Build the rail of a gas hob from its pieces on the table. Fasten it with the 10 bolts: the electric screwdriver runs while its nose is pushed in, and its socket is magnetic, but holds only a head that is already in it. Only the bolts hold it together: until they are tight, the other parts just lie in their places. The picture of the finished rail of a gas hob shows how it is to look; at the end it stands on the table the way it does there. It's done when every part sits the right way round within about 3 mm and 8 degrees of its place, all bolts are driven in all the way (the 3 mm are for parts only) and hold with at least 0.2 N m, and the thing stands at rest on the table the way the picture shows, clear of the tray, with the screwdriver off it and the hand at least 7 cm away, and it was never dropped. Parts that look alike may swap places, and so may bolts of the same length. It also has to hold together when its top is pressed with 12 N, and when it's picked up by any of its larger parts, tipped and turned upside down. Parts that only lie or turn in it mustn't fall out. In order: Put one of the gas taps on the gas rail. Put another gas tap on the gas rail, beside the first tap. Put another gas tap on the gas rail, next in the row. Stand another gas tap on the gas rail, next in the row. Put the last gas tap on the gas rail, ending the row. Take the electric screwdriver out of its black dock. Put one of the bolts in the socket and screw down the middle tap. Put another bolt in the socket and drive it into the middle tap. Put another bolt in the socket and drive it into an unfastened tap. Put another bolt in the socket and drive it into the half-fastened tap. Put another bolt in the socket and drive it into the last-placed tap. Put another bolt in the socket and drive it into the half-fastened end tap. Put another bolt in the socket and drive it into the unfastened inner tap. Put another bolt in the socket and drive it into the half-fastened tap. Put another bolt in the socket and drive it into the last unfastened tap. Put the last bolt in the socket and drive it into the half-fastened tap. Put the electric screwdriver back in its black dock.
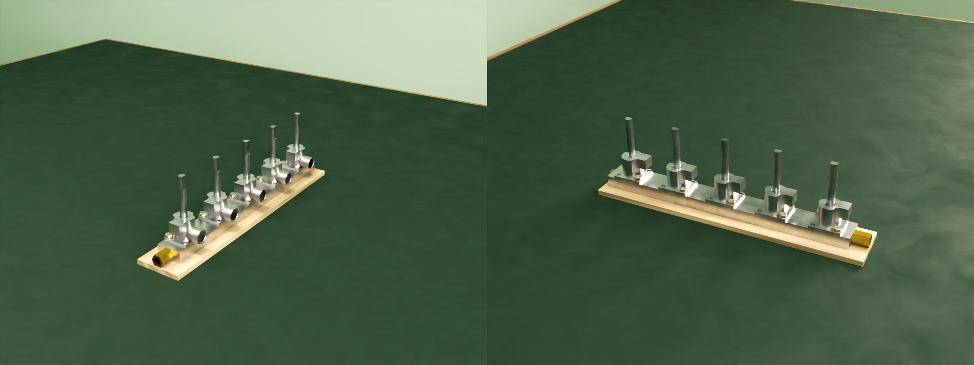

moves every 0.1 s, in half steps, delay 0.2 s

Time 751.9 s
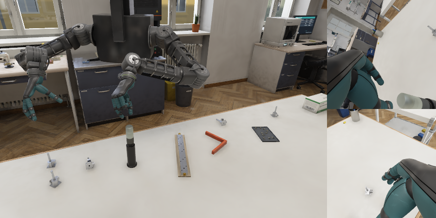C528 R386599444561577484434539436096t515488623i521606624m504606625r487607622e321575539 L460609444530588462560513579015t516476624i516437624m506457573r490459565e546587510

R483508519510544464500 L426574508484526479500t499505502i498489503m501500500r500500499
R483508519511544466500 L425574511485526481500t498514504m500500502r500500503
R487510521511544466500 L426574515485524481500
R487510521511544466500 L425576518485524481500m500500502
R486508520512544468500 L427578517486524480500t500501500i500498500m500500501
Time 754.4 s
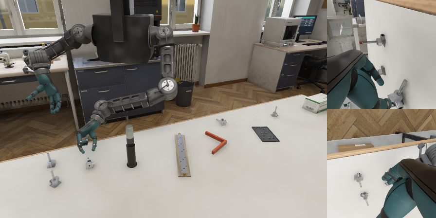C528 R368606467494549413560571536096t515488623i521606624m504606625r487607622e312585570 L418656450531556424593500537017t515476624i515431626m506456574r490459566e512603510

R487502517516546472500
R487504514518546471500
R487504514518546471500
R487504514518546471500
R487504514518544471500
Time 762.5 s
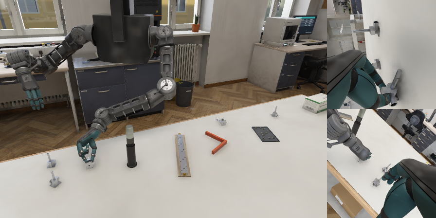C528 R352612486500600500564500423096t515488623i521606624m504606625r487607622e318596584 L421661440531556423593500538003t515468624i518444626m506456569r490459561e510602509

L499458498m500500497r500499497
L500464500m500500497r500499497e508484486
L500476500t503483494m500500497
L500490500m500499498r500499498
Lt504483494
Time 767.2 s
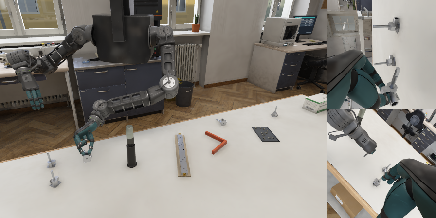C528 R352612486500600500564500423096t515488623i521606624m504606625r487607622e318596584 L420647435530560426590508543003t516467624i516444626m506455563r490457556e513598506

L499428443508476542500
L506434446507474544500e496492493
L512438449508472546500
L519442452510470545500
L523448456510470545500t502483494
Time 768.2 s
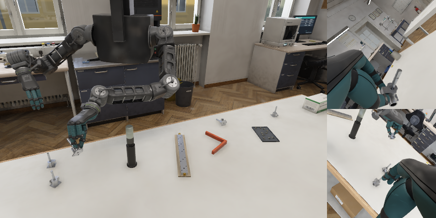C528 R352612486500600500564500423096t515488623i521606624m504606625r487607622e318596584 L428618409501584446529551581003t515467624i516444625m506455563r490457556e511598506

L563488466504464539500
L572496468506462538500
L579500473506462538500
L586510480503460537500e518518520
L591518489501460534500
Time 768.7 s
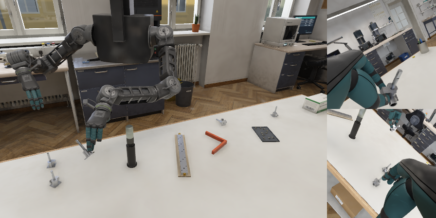C528 R352612486500600500564500423096t515488623i521606624m504606625r487607622e318596584 L446615401487585449481548586003t515468624i516444625m506455563r490457556e513601509

L593522497500460532500
L593526504501460530500
L597532511500460528500t503483494
L598536517499462526500e529524534
L594538522499464522500
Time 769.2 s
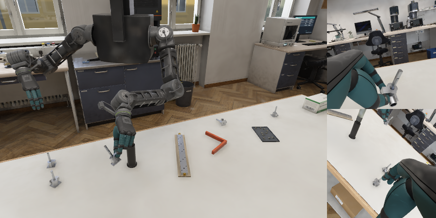C528 R352612486500600500564500423096t515488623i521606624m504606625r487607622e318596584 L471621400481581444438535570003t515468624i516444625m506455563r490457556e519608517

L587538526498466520500
L585542534498466517500
L586546541498468517500
L587546542497468515500e529520546
L582546543498470513500
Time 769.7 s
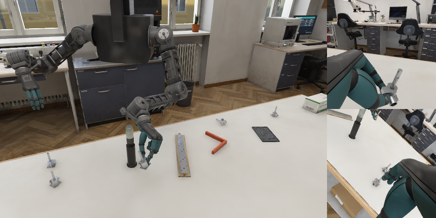C528 R352612486500600500564500423096t515488623i521606624m504606625r487607622e318596584 L495632408485576437414521546003t515467624i516444625m506455563r490457556e526615528

L575546547497472511500
L568546553496472509500
L566548561498474508500
L563546565498476508500e523512556
L560544564497478506500
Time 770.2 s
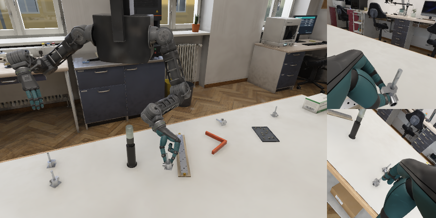C528 R352612486500600500564500423096t515488623i521606624m504606625r487607622e318596584 L515645422494573432403512521003t515467624i516444625m506455563r490457556e532620542

L555540559498480504500
L538530542499484503500
L522518526499490503500
L510508510
L504502502500498500500
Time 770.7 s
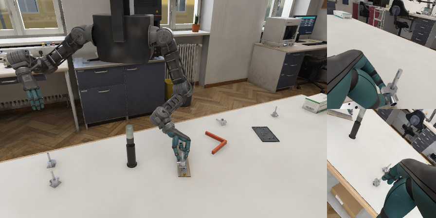C528 R352612486500600500564500423096t515488623i521606624m504606625r487607622e318596584 L528654435502572431401508506003t515467624i516444626m506455563r490457556e536622554

hold
hold
hold
hold
hold
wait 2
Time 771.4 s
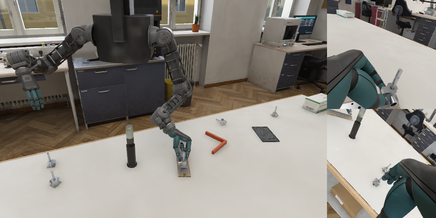C528 R352612486500600500564500423096t515488623i521606624m504606625r487607622e318596584 L528654435503572431400508505003t515467624i516444626m506455563r490457556e535622554

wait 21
L500502500498500501500
L502506499498498504500
L502512499495494507500
L501520502492492509500
L502522503493492508500e496502505
L502518503496494505500
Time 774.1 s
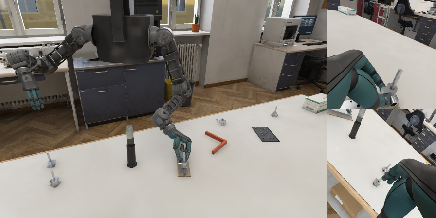C528 R352612485500600500564500423096t515488623i521606624m504606625r487607622e318596584 L529657435502569427400503500003t515467624i516444626m506455563r490457556e534622555

L502510499498498504500
L499508498
L502506499500500500500t503483494
hold
hold
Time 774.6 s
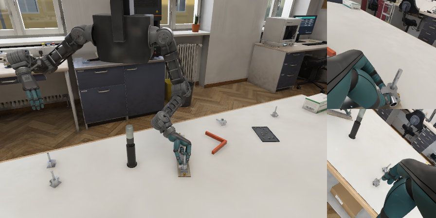C528 R352612486500600500564500423096t515488623i521606624m504606625r487607622e318596584 L529660435501568426400501499003t515467624i516444625m506455563r490457556e533623555

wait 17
Lt502483494
hold
hold
hold
hold
hold
hold
hold
hold
hold
hold
hold
hold
hold
L500498500
L499496498t501483494
L500494500501502497500
L500492500
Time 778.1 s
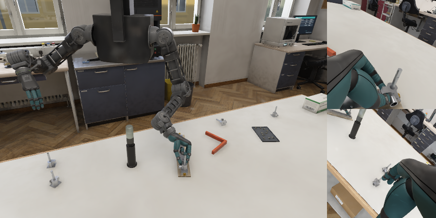C528 R352612486500600500564500423096t515488623i521606624m504606625r487607622e318596584 L529659435502568427400501499003t515467624i516444626m506455563r490457556e533623555

L501496502501502497500
L500502500501502497500
L500504500
L500504500
L500504500t503483494
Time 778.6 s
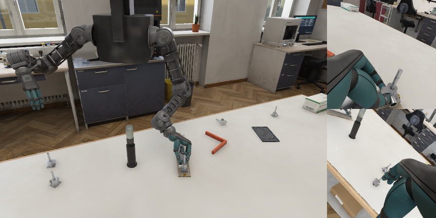C528 R352612486500600500564500423096t515488623i521606624m504606625r487607622e318596584 L529659435502568427400503501003t515467624i516444626m506455563r490457556e534622555

hold
L497502499
hold
L500500500
hold
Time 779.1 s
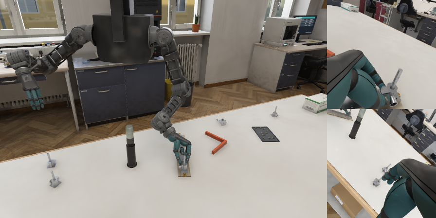C528 R352612486500600500564500423096t515488623i521606624m504606625r487607622e318596584 L529660435502568427400503500003t515467624i516444626m506455563r490457556e534622555

Lt502483495
hold
hold
hold
Lt502483494
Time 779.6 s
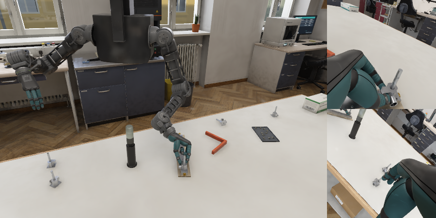C528 R352612486500600500564500423096t515488623i521606624m504606625r487607622e318596584 L529660435502568427400503501003t515467624i516444626m506455563r490457556e534622555

hold
hold
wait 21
L499498498
L499496498
L499492498498498501500
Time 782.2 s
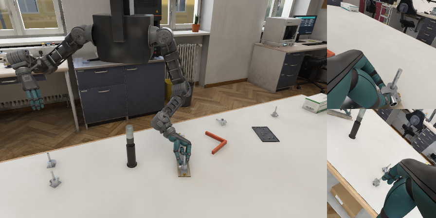C528 R352612486500600500564500423096t515488623i521606624m504606625r487607622e318596584 L529660435502568427400503501003t515467624i516444626m506455563r490457556e534622555

L498492501498496504500
hold
L501502502
L502504499
L502506499
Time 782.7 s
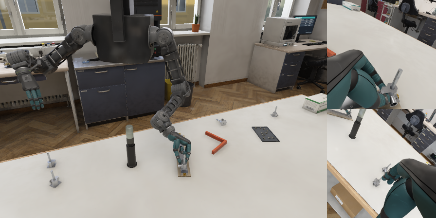C528 R352612486500600500564500423096t515488623i521606624m504606625r487607622e318596584 L529659435502568426400502499003t515467624i516444626m506455563r490457556e533623555

L499504498
hold
L500502500
hold
hold
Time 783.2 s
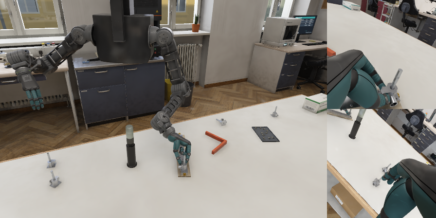C528 R352612486500600500564500423096t515488623i521606624m504606625r487607622e318596584 L529659435502568426400502499003t515467624i516444626m506455563r490457556e533623555

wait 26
Lt503483494
hold
L500498500
L500496500t502483494
L500492500
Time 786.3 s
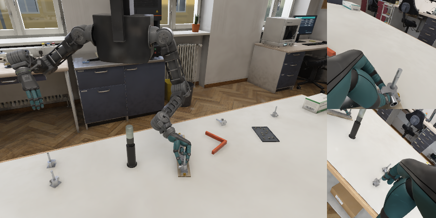C528 R352612486500600500564500423096t515488623i521606624m504606625r487607622e318596584 L529660435502568426400502499003t516467624i516444626m506455563r490457556e533623555

L500490500499500498500
hold
L501500502
L501506502
L500506500
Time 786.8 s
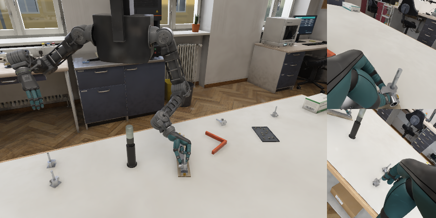C528 R352612486500600500564500423096t515488623i521606624m504606625r487607622e318596584 L529658435502567426400502499003t516467624i516444626m506455563r490457556e533623555

L497506499
hold
hold
L502500499
hold
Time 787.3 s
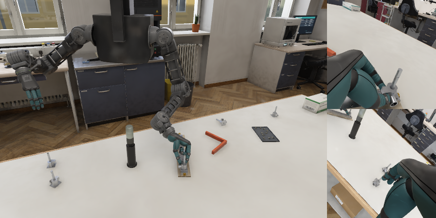C528 R352612486500600500564500423096t515488623i521606624m504606625r487607622e318596584 L529659435503567426400502499003t516467624i516444626m506455563r490457556e533623555

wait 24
Lt501483494
hold
hold
Lt502483494
hold
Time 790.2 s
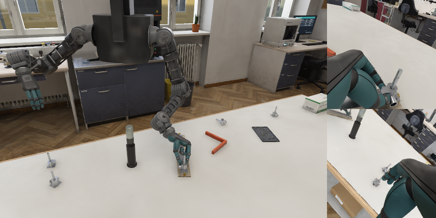C528 R352612486500600500564500423096t515488623i521606624m504606625r487607622e318596584 L529659435502567426400502499003t515467624i516444626m506455563r490457556e533623555

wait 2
L501496502
L501494502
L500494500500502500500t503483494
hold
L500500500
L500504500499500498500
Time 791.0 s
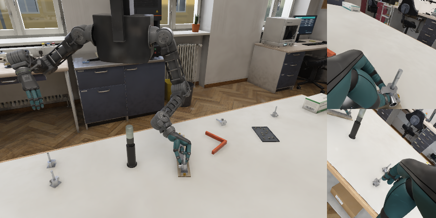C528 R352612486500600500564500423096t515488623i521606624m504606625r487607622e318596584 L529658435502567426400502500003t515467624i516444626m506455563r490457556e533623556

L500506500
L500506500
hold
L500502500
hold
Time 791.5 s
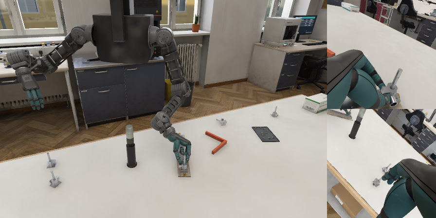C528 R352612486500600500564500423096t515488623i521606624m504606625r487607622e318596584 L529660435502567426400503500003t515467624i516444626m506455563r490457556e533623556

hold
hold
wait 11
Lt501483495
hold
hold
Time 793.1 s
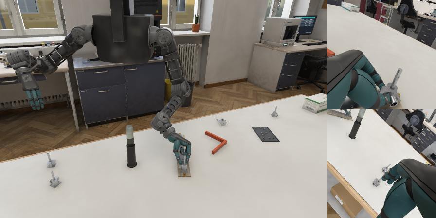C528 R352612486500600500564500423096t515488623i521606624m504606625r487607622e318596584 L529660435502567426400503500003t516467624i516444626m506455563r490457556e533623556

Lt502483494
hold
hold
hold
hold
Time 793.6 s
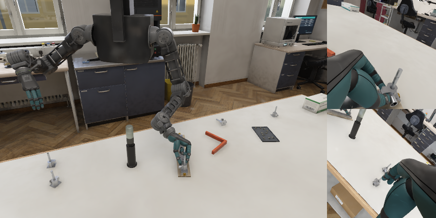C528 R352612486500600500564500423096t515488623i521606624m504606625r487607622e318596584 L529660435502567426400503500003t516467624i516444626m506455563r490457556e533623556

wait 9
Lt501483494
hold
L500498500
L500496500
L500494500
L500492500
L500496500499498498500
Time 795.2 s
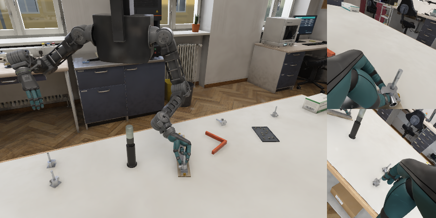C528 R352612486500600500564500423096t515488623i521606624m504606625r487607622e318596584 L529659435502567426400503500003t515467624i516444626m506455563r490457556e533623556

L500502500e504498495
L500504500
L502504499t503483494
L500504500
L498504501
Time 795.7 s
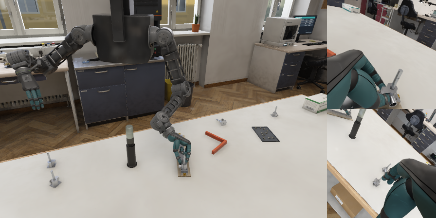C528 R352612486500600500564500423096t515488623i521606624m504606625r487607622e318596584 L529659435504567426400504499003t515467624i516444626m506455563r490457556e534623555

L498502501
hold
hold
hold
hold
Lt501483494
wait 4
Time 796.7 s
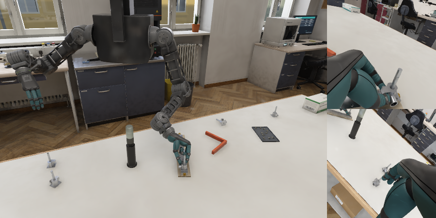C528 R352612486500600500564500423096t515488623i521606624m504606625r487607622e318596584 L529660435503567426400504499003t515467624i516444626m506455563r490457556e533623555

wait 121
L500498500
L500496500
L500494500
L501492502
L502496503
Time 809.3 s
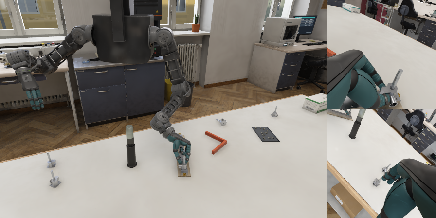C528 R352612486500600500564500423096t515488623i521606624m504606625r487607622e318596584 L529659435503567426400504499003t515467624i516444626m506455563r490457556e533623555

L500502504
L499506503
L497506499
L499504498
L499504498
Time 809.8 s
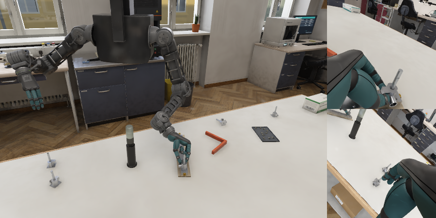C528 R352612486500600500564500423096t515488623i521606624m504606625r487607622e318596584 L529660436503567426400504499003t515467624i516444626m506455563r490457556e534623556

L500502500501500502500
hold
Lt503483494
hold
hold
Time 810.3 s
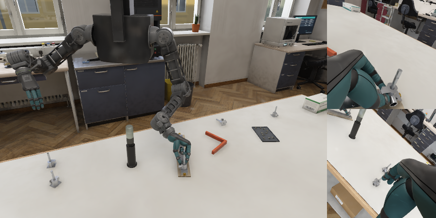C528 R352612486500600500564500423096t515488623i521606624m504606625r487607622e318596584 L529660436503567426400503499003t515467624i516444626m506455563r490457556e533623556

hold
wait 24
Lt503485495i503515494
Lt501493498i501507498
Lt500501500i499500500
Lt500503500i499498500
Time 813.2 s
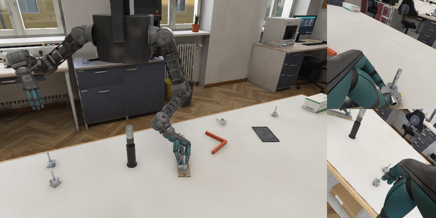C528 R352612486500600500564500423096t515488623i521606624m504606625r487607622e318596584 L529660436503567426400503499003t516467624i517443626m506455563r490457556e533623556

L500502500t500504500i500496500
Lt500508500i500490499m500500502r500501503
Lt500506500i499490499m500501507r500501505
Lt500502500i499494499m500501508r500501505
Li499499500m500501508r500501506
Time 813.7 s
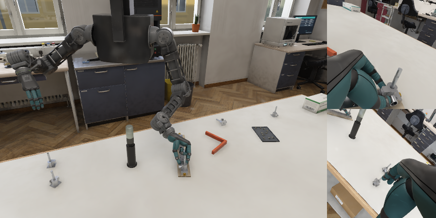C528 R352612486500600500564500423096t515488623i521606624m504606625r487607622e318596584 L529660436503567426400503499015t515475624i516434625m506455565r490458558e533623556

Lr500501505
Lr500501504
Lm500500502
hold
hold
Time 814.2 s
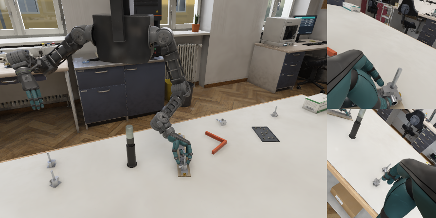C528 R352612486500600500564500423096t515488623i521606624m504606625r487607622e318596584 L529660436503567426400503499015t515474624i515433625m507457574r490460566e533623556

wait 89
L500496504
L500492507
L498482517
L498468524t499501500i500498500
L493456532500502500500
L484448537500504500500e520496530
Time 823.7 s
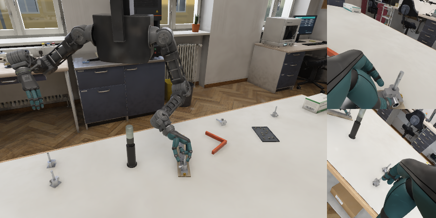C528 R352612486500600500564500423096t515488623i521606624m504606625r487607622e318596584 L528656439503567426400503499015t515474624i515432625m507457574r490460566e535623559

L465452543500510500500
L446462550498516501500
L427474549498522501500e510496538
L417482544498524501500
L410486536498526501500e500500521
